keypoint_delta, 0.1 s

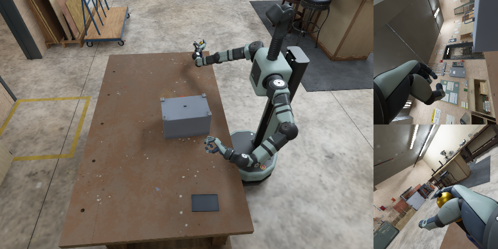R 116 1067 1953, -32 -8 94, 95 -1 32, 66, tips 13 0 105, 17 79 106, 3 78 105, -10 79 102. L 91 970 718, -94 34 8, 18 68 -71, 6, tips 14 -26 91, 15 -53 92, 5 -37 62, -9 -34 55. Base. Camera 1251, 0 75 67, 100 0 0

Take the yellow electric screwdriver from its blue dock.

R500500504499501499498502500t500500500m500500500r500500500 L500500500499497503501503497t500500500i500500500m500500500r500500500 B500500500
